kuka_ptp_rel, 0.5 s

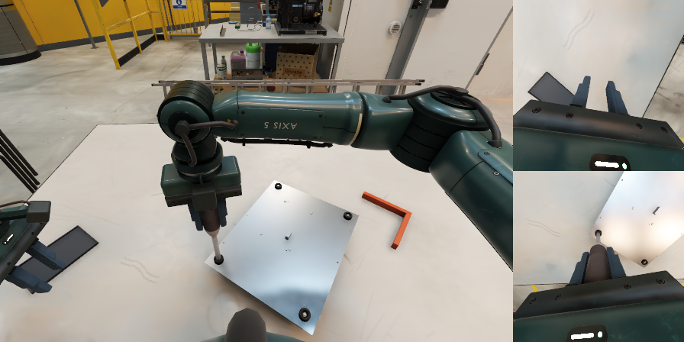R joints 91 4 -87 93 -88 94 79, 381 69 190, -1 0 -100, 19 -98 0, 30. L joints 70 91 -78 125 -86 77 -56, 322 352 127, 0 -18 -98, -100 -1 0, 30. Torso joints 355. Base. Camera 114 -3 532, 76 -3 -65, -3 -100 0

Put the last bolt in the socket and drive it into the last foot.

R: PTP_REL {A1 -0.59, A2 -0.01, A3 -0.53, A4 0.02, A5 -0.60, A6 -0.53, A7 -0.02}
R: GRIP(1.3)
L: PTP_REL {A1 0.01, A2 -0.05, A3 0.02, A4 -0.06, A5 0.03, A6 0.05, A7 -0.01}
